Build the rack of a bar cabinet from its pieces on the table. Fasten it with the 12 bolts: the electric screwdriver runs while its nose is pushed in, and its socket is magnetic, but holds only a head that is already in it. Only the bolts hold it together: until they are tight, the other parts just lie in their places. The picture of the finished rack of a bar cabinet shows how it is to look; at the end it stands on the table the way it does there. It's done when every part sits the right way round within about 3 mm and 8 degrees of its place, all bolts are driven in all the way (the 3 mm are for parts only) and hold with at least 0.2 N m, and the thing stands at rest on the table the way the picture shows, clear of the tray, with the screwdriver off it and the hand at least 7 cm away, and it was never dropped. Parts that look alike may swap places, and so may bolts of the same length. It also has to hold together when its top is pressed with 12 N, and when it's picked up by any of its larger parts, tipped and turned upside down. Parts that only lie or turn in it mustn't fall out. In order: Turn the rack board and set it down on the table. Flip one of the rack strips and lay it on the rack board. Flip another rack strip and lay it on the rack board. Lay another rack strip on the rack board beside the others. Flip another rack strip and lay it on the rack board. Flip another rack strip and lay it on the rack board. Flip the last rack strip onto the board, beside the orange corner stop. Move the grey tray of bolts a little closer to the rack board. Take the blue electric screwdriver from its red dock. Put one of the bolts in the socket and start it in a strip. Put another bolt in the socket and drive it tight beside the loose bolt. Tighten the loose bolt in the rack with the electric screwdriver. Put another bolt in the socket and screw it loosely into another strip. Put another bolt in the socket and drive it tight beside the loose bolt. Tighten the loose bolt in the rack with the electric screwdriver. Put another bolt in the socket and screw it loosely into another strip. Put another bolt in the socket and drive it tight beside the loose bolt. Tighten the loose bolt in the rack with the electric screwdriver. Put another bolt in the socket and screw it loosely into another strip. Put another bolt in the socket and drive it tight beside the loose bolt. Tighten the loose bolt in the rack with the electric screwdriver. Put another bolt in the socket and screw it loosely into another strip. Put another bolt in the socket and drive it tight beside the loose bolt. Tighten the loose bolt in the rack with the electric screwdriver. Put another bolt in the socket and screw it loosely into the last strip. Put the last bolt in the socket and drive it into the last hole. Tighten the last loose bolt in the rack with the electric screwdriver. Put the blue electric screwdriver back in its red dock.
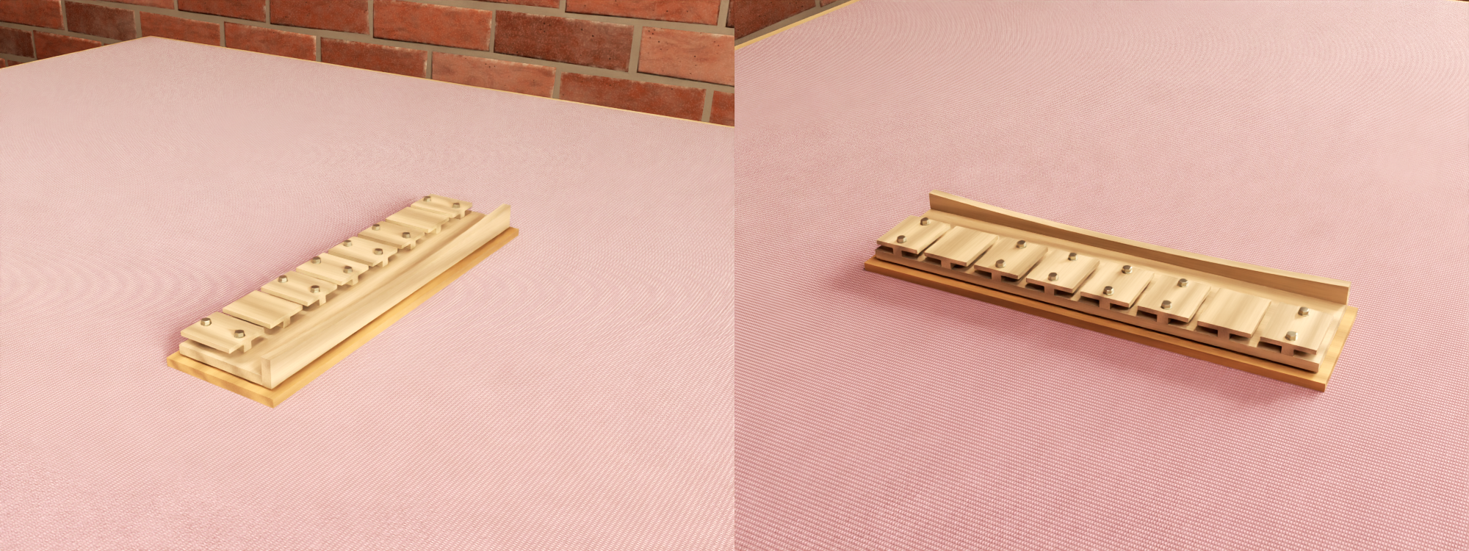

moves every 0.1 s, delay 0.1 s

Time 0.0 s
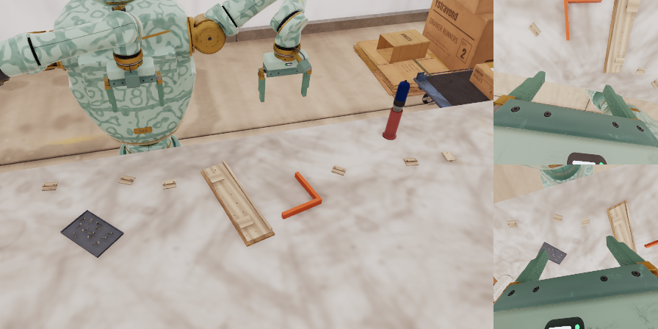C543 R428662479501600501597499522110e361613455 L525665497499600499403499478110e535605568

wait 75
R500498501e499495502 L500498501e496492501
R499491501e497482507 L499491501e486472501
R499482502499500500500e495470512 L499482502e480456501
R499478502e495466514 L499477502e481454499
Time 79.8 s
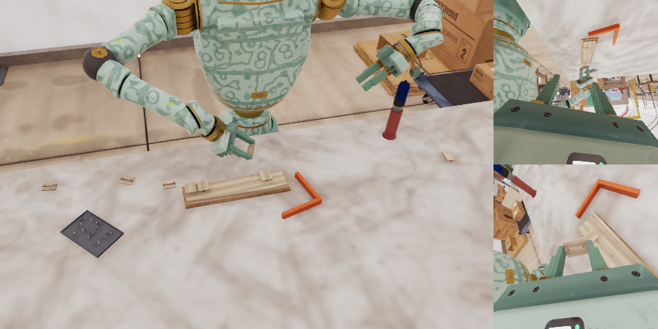C543 R502704484570570515483536408040e401642503 L585666514426564481503475403058e644642593

R482508494490492514500 L549521497507498486500
R482508493490492514500 L549525498507497486500
R481508493491491515500 L548527497506497486500
R481508494491490515500 L548528496506497486500
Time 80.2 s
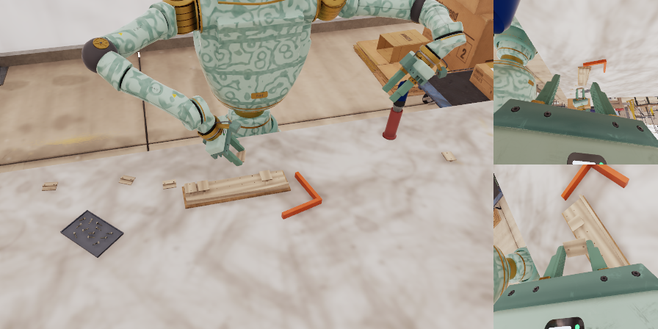C543 R494708481552585511489519402040e403635501 L606675512441579485503483401058e644642592

R482508494492490515500 L547529496506497486500
R482508494493491515500 L545531498505497486500
R481508494493491515500 L544531498505497486500
R481508494493490515500 L544530498505497486500
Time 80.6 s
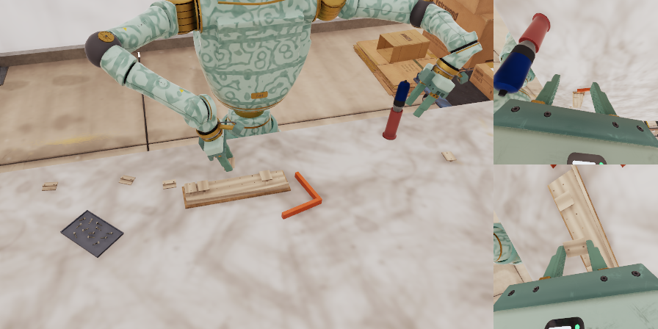C543 R487711478534594507500508400040e408629499 L624686511456589488505490401058e644644589

R482509493494490515500 L544531498505497485500
R482509493495490515500 L545533498505496485500
R482510493496490514500e512498494 L545532498504496486500
R482511493496492512500 L545532497504497486500
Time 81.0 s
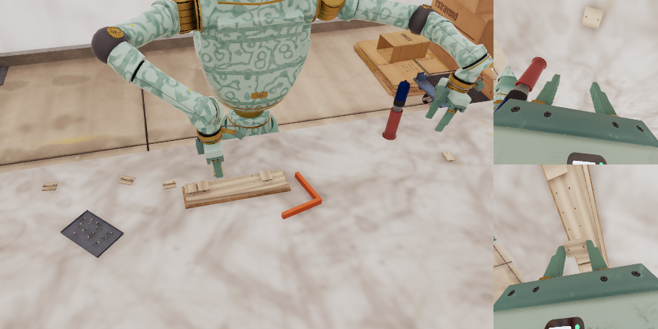C543 R477716474509600501516500401040e414625496 L646700509478597494510496401058e643648584

R487515496498496507500e504509497 L544533498504497485500
R493519498e499517499 L542534499504496485500
R496517500 L534532499503498490500
R498511500 L526530499501500495500
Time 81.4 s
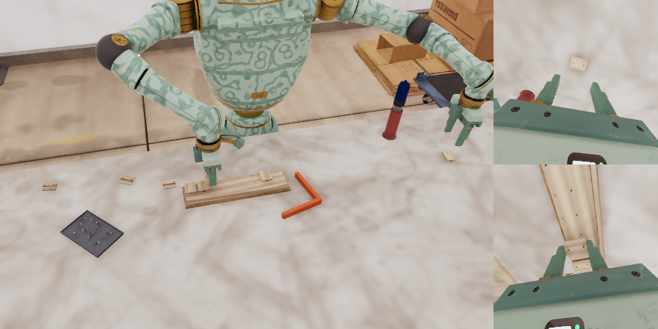C543 R473722473500600499521499402040e415629495 L663712508496600498515499401058e641653577

L514525500
R500501501 L504518501
L499510501
hold
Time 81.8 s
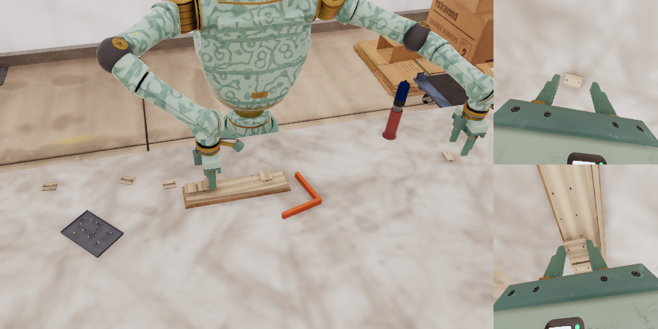C543 R472725472500600499521499402040e415631495 L670722508500600499516499401058e639657573

hold
hold
hold
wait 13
R503501501500499500500 L495502500500501500500
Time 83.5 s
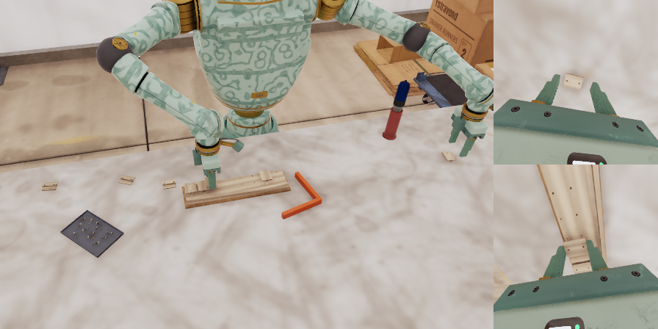C543 R472725473500600499521499402040e415631495 L670723508500600499515499401058e638658573

R507502502 L487506500500503500500
R508504502 L487513500
R507506502 L493521501
R504507501 L498520500
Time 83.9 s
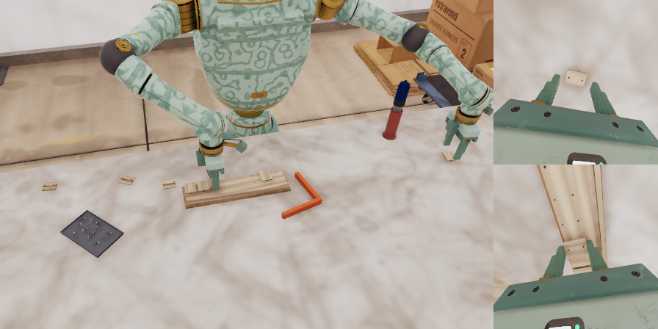C543 R475726473500600499522499402040e418632494 L666727508500600499513499401058e638659574

R501506500 L500512500
L500503500
hold
hold
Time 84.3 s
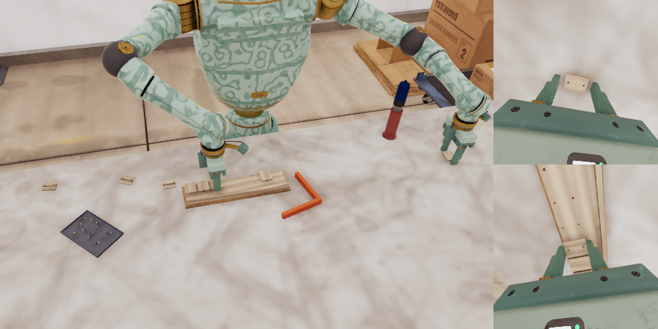C543 R476728473500600499522499402040e419633493 L666732508500600499513499401058e637661573

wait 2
R500502500499499500516 L500500500500500500460
L499500500500500500460
R500502500500500500500 L499499500500500500460
L500499501500500500490
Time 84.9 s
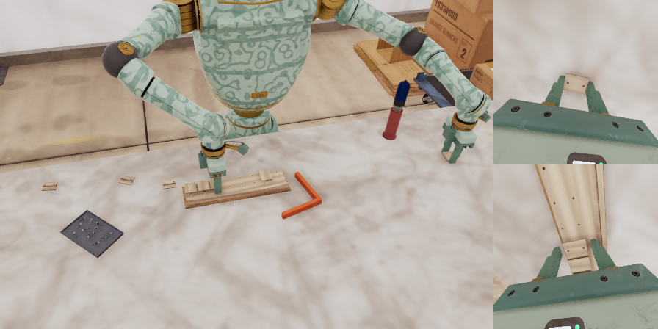C543 R476728473500600499523499403056e419633493 L666732508500600499513499401040e637661573

L500499501500500500490
L500500500500500500490
hold
hold
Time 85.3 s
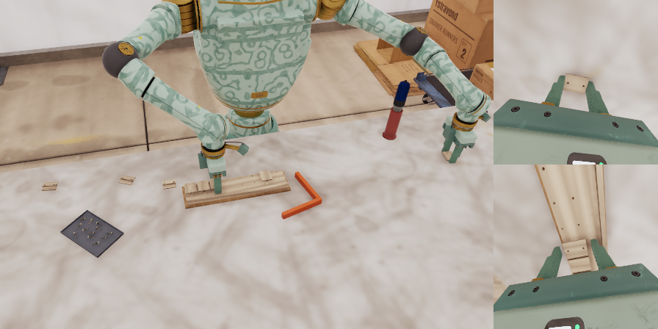C543 R476728473500600499522499403056e419633493 L666732508500600499513499401040e637661573

hold
hold
hold
hold
L500499501
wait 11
L500499500
R500496501 L500496500
R500492501 L500492500
R499485500 L501485501
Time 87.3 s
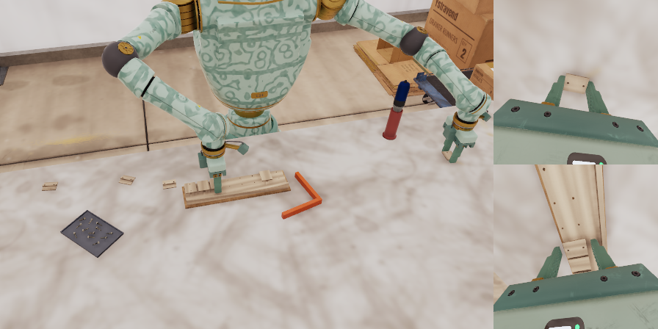C543 R476727473500600499522499403056e419633493 L666731508500600499513499401040e637661573

R498481500 L501480501
R499484500 L500479500
R500491501 L500478500
L499470500
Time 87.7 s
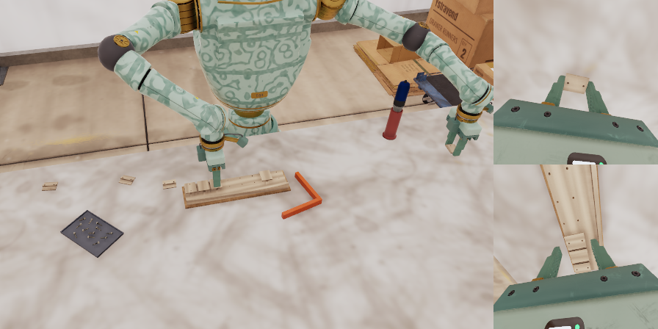C543 R475721473500600499523499403056e417629494 L666724508500600499513499401040e639658574

R500499500 L499463501
L499463501
L500469501
L500478500
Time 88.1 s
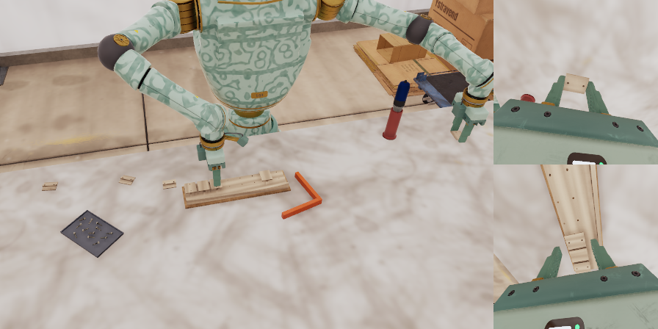C543 R476720473500600499522499403056e417629494 L666710508501600499513499401040e641653576

L500486500
L500493500
hold
hold
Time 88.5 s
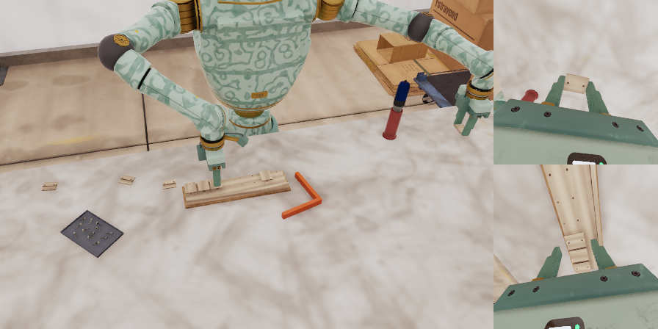C543 R476721473500600499522499403056e417629494 L666703508500600499513499401040e641650576

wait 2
B500497500
B500487500
B500473500
B500460500
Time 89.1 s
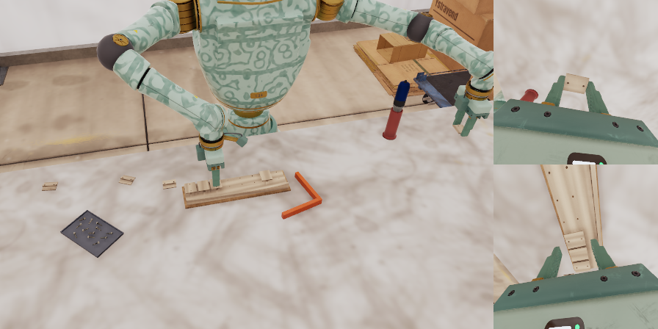C543 R474720473500600499523499403056e415629494 L665704507500600499513499401040e639650575

B500451500
B500447500
B500447500
B500453500
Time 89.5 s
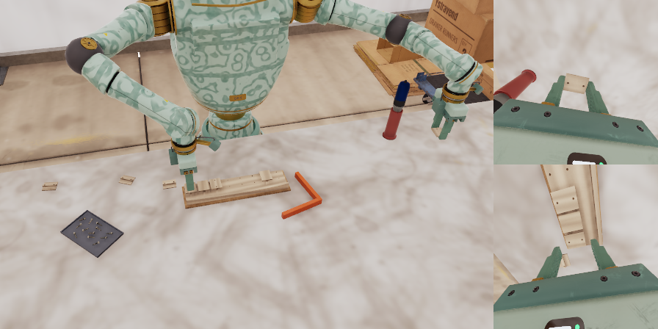C543 R457721469500600499522499403056e395629489 L647703503500600499513499401040e619650571

B500461500
B500475500
B500489500
hold
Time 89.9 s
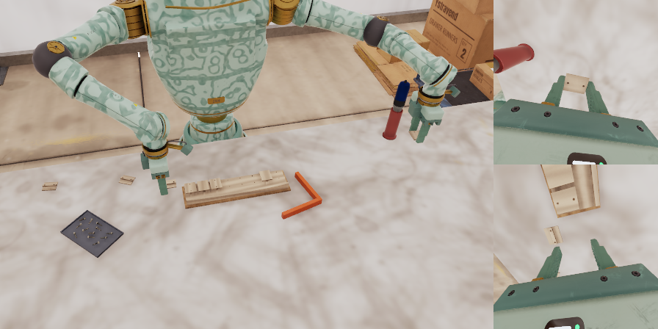C543 R437721464501600499522499403056e379629486 L628703499501600499513499401040e603650567

hold
hold
hold
hold
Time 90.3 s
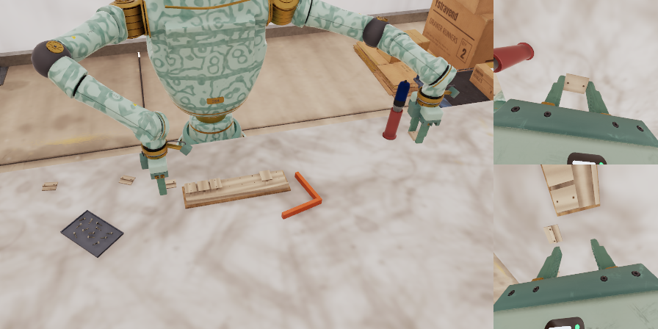C543 R437720464500600499523499403056e379629485 L628703499500600499513499401040e603650567

hold
hold
hold
hold
hold
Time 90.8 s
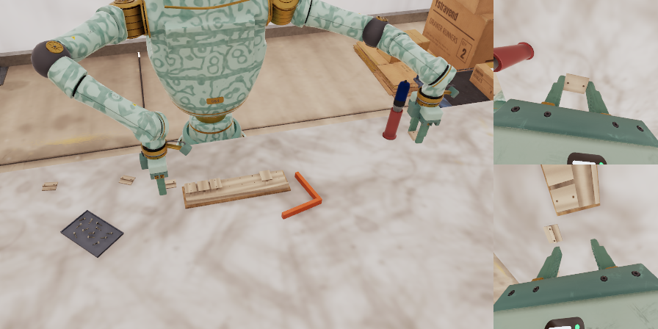C543 R437721464500600499522499403056e379629485 L628703499500600499513499401040e603650567

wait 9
R500499500500500500470
R496499501 L493500499500504500500
R489499502 L483501497500511500500
R480499503500501500500 L469502495500519500500
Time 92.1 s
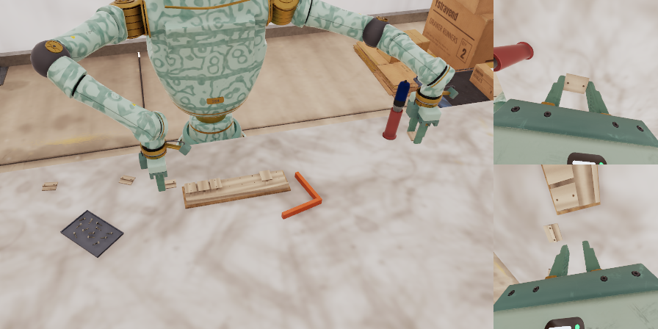C543 R436720465500600499522499403026e378629486 L626704499500600499508499400040e603650567

R472498504500502500500 L456503493500526500500
R468497505500502500500e469505517 L450504493500530500500
R466497505500502500500 L448504493500531501500
R466498505500502500500 L447504492501532501500
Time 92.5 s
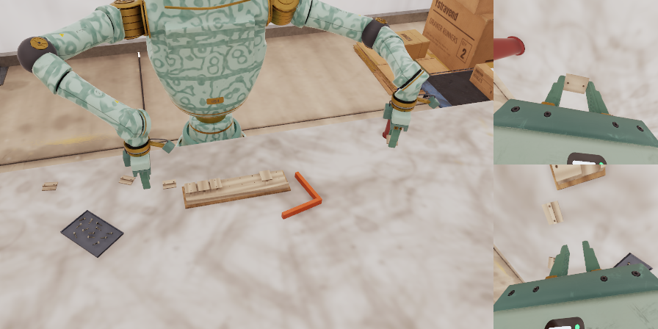C543 R424720466501600499520499402026e368629491 L607705496501600499469499405040e603652569

R466498503500502500500e473505522 L447505492501532501500
R465499504 L448505492500532501500
R465499505500502501500 L449504492500531501500
R466499505500502501500e476507525 L448505492500531500500
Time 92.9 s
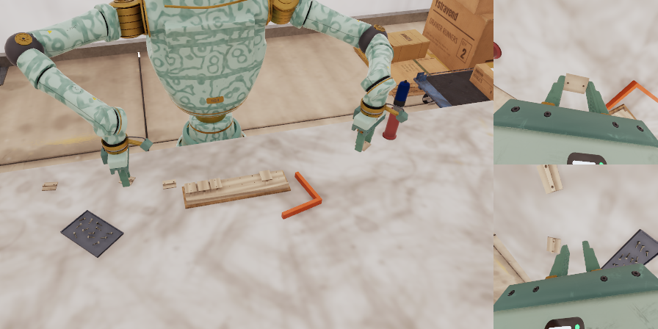C543 R409719468501600499518499402026e356631501 L584707493499600499429499430040e600656564

R466498504500502500500 L448504491500532500500
R465498504500502500500 L448504491500532500500
R465498503500502501500 L449504492500531501500
R466498503500502501500 L449504492500531501500e480516473
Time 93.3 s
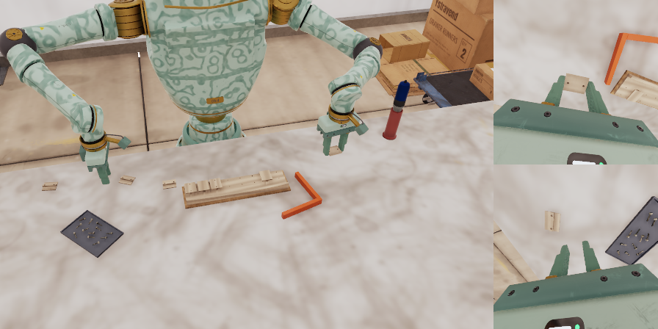C543 R394718470501600499515499401026e346633512 L562710489499600500404499471040e595661554

R467498504500502500500 L449504491500531500500
R466498505500502500500 L448504491500531500500
R466498504500502501500 L447503491500531500500
R467498504500502501500 L448503492500531500500e469514473
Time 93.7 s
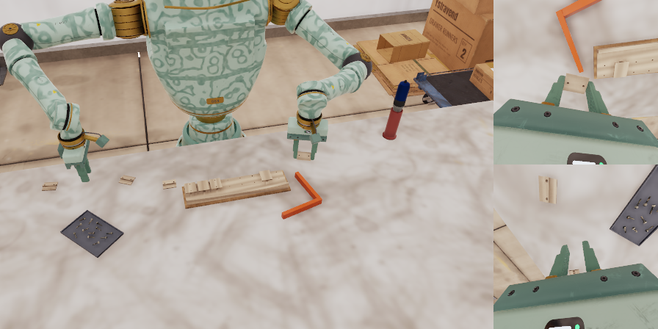C543 R379718471501600499512499401026e339635523 L540711485499600501402499518040e586667542

R468498504 L450504492499531501500
R468498504500502500500 L450504493499531501500
R468498503500502500500 L450504492500531500500
R467498503500502501500 L449504491500531500500e458510478
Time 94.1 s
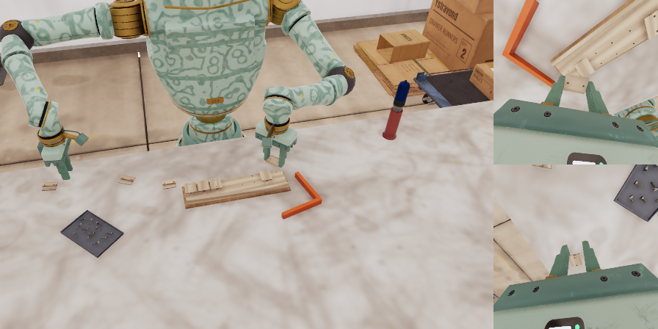C543 R365717473501600499509498400026e335637533 L518713482499600501421498561040e571673531

R466499504500502501500 L449504490499531500500
R467499504500502500500 L449504490499531501500e453510485
R467501505500502500500 L449505490499531501500
R472506504 L456510493499524500500
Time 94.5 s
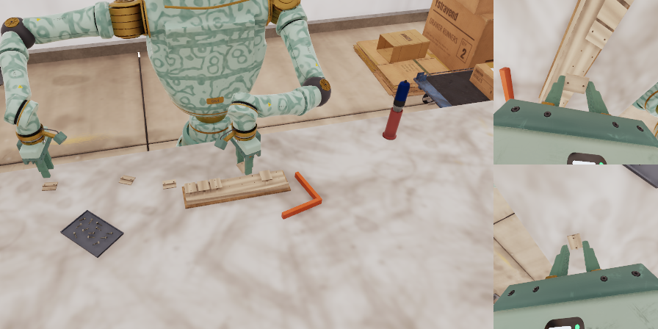C543 R351716474501600498506498400026e333639540 L495715477499600502458498591040e552676522

R479512503 L467518495499515500500e464514501
R489513501 L481520497499507501500
R497510501 L493517499
R500506501 L500511500500500500500
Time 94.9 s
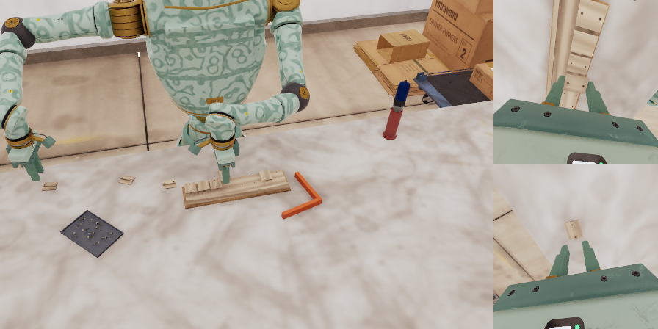C543 R343721475501600499505499400026e333639542 L483722475499600501478499597040e536681521

L501505501500500500500
hold
hold
hold
L500499500
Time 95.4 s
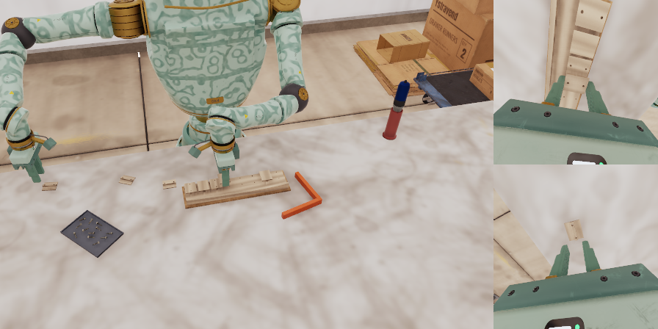C543 R343723475500600499505499400026e333639541 L483725475499600501478499597040e536683522

hold
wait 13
R504501501 L502500501
R513505500500498500500 L506502502
R516511500500497500500 L509505502
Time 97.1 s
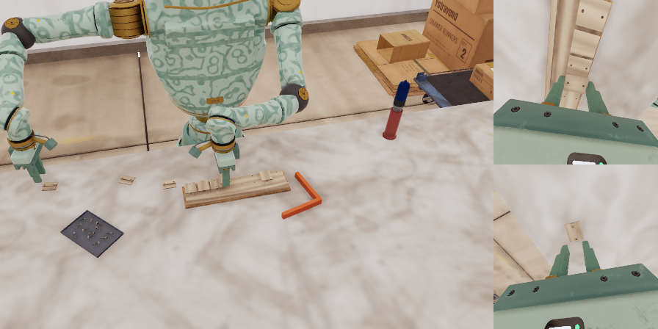C543 R344723475500600499506499400026e333639541 L484725475499600501478499597040e536683522

R510519500 L508508501
R503522501 L504508501
R500514500500500500500 L502506501
R500505501 L501503501
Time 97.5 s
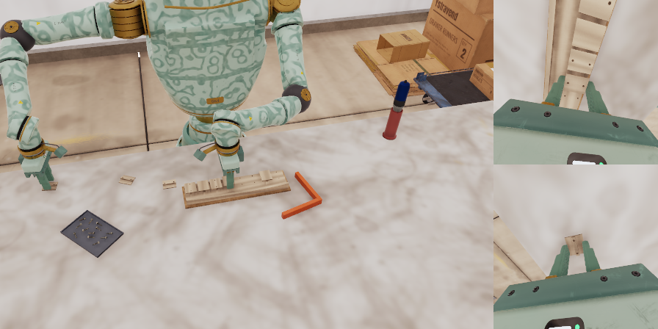C543 R348731475500600499508499400026e334639537 L486728476499600501478499597040e538684524

hold
L500500500
R500500500
hold
hold
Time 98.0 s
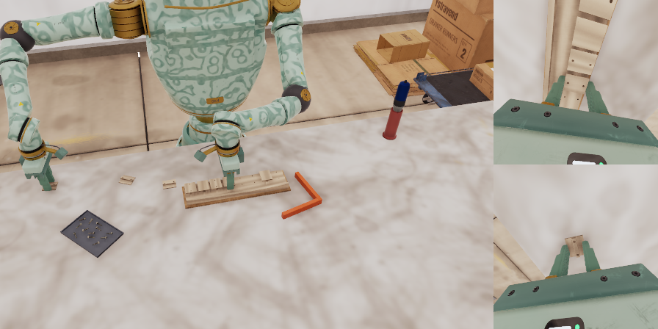C543 R348732475500600499508499400026e335639536 L486729476499600501478499597040e538685524

L500500500
L500501500
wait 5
R500499500500500500474 L500500501500500500516
hold
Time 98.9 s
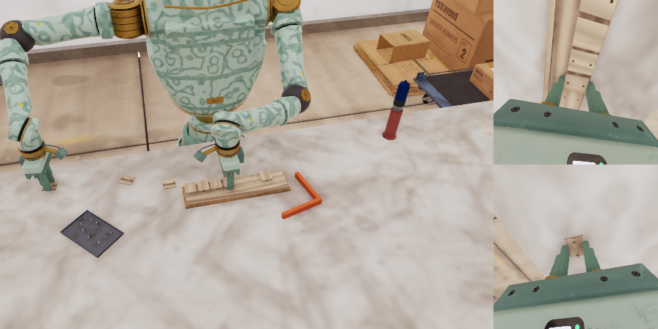C543 R348732475500600499508499400026e335639536 L486729475499600501478499597040e538685524

hold
hold
hold
hold
L500500500
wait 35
R500498501 L501498500
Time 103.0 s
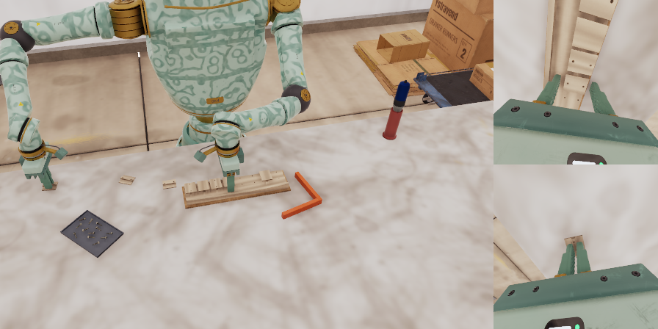C543 R348732475500600499508499400006e335639536 L486729475499600501478499597056e538685524

R500496501 L501495500
R500491500 L500491500
R500484500 L500485500
R504482501501500499500 L500482501500499501505
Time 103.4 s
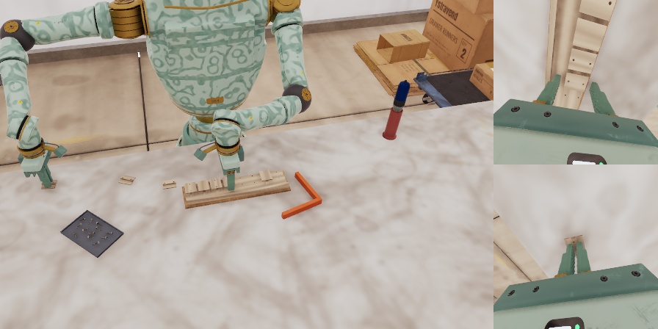C543 R348729475500600499508499400006e334639537 L486726475499600501478499597056e538684524

R514487502501500496500 L501486502499496505500e507500501
R527491502502499492500 L502491502499491509500
R541490503503499487500 L503492504499486514497
R550489504503498484500 L504491504499483517500
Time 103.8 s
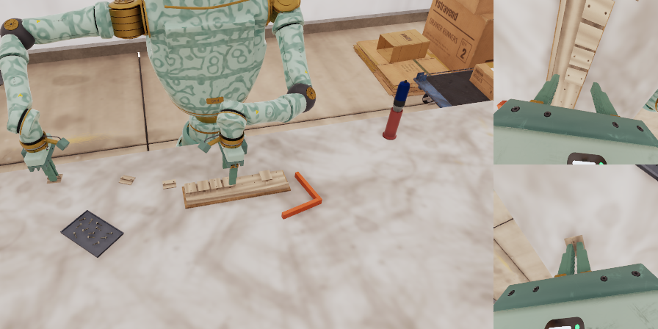C543 R356723476509600501509500400006e334639538 L487721476489599499468497595061e542684524

R552488505503498483500 L504490504499483518500
R552488505504499483500 L504489504501483518500e515516522
R553488504504499483500 L504489504502483519500
R554487503503498483500 L504490505503484519500
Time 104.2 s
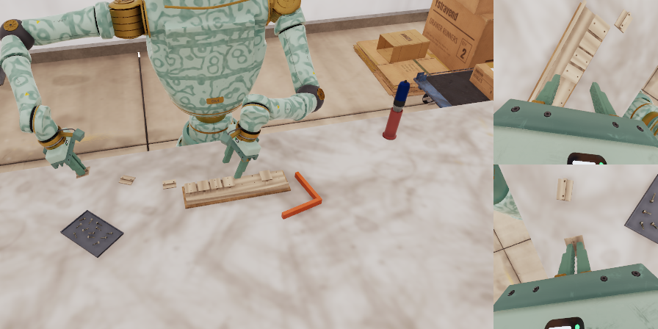C543 R379719478532595506511503401006e335638535 L488716478464593493447486584058e550690532

R554486504503499483500 L505489505504485519500
R553486504503499483500 L505488504505485519500
R553487504503499482500 L504487504506485520500
R552487503503499482500 L504487505507486521500
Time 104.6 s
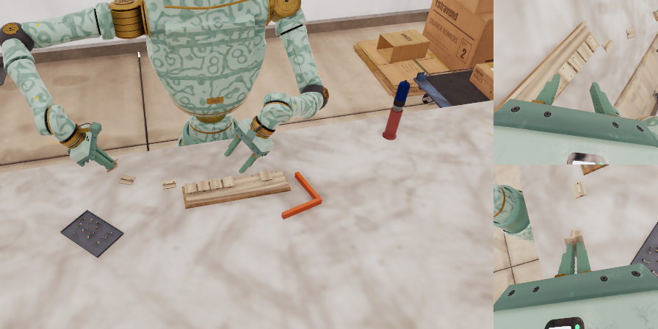C543 R402713479554584512514504401006e337637529 L490711479441580487436464568058e555695542

R552486503503499483500 L505488505508487520500
R553486503503499483500 L504488505508488520500e500512522
R552485503502500482500 L505487505509489521500
R551485504502500482500e512504479 L505486504510490521500
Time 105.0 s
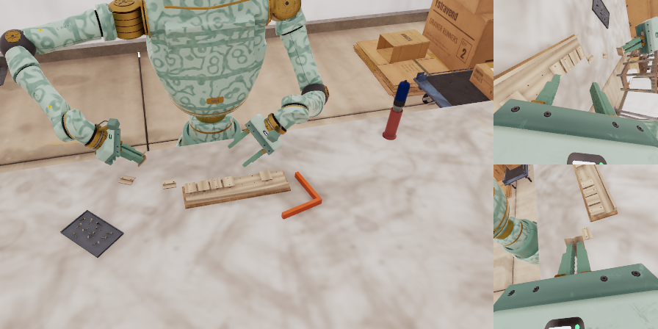C543 R425707480572567516518505402006e341638520 L492705481423561483440437549058e557700551

R551485504502500483500 L505486504511491521500
R552485503502500483500 L506487504511492521500e497507518
R552486504503499483500 L506487504512493521500
R550487504502500483500 L505486505512494521500
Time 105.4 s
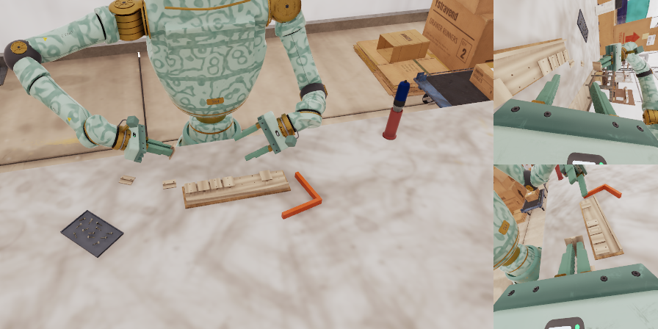C543 R448701482586547519520504402006e347641510 L494699483410537479458414530058e558704559

R550486503502500482500 L506486505513495522500
R550485503502500482500 L507485505513496522500
R548486503503501483500 L506485506513497521500
R546486504503501484500 L502485505511499519500
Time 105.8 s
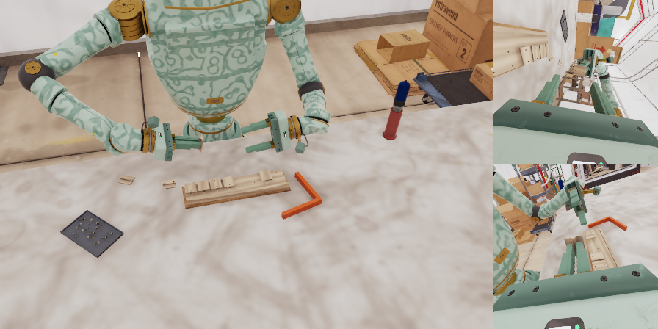C543 R469695483595523522522502402006e356651502 L497693485403511477486401509058e557705566

R542487503502501485500 L494487503506500512500e490504503
R535489502501501487500 L489490501503500505500
R524493501501501491500 L489494499
R515496501501501495500 L491497499
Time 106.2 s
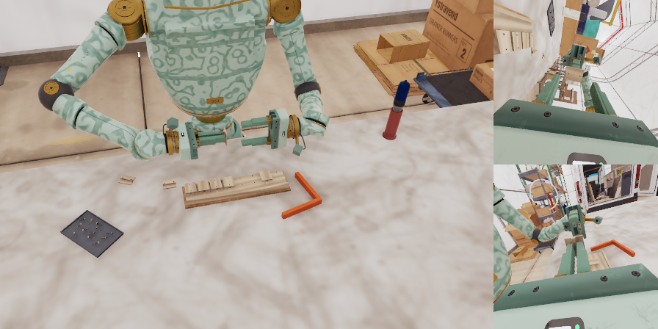C543 R486689484598503522522501402006e367663498 L495688486403499477501400500058e554707568

hold
hold
hold
hold
hold
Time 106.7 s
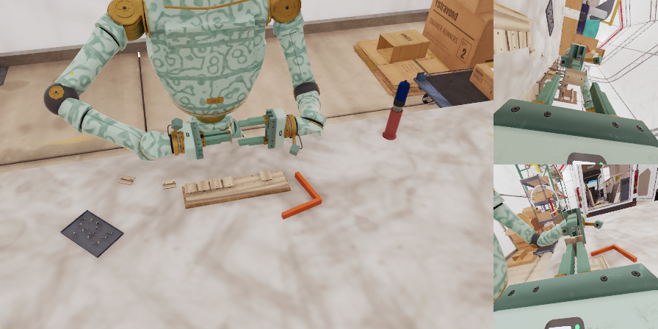C543 R488689484598500521521501402006e370666497 L493687485403499477501400500058e553707567

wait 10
L499500500
L494500499
L489501499
L487501498
L488500498
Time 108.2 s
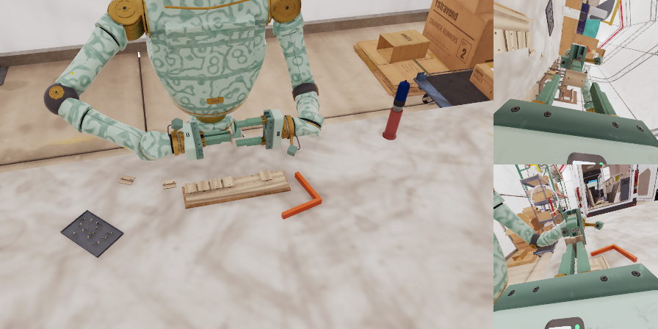C543 R488689484598500521521501402006e370666497 L490688485403499478501400500058e551708566

L492499499
L496499500
hold
hold
